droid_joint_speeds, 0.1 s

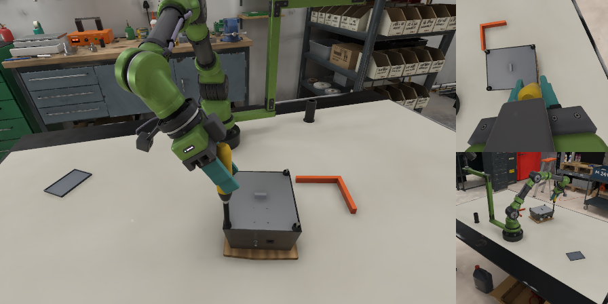R joints 23 31 5 75 -1 95 -132, 484 -61 219, 11 49 -86, 98 -21 1, 35. Camera 825 -128 505, -82 16 -56, 22 97 -4

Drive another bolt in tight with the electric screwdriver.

[0.00, -0.01, 0.00, -0.03, -0.03, 0.05, 0.00, 1.00]
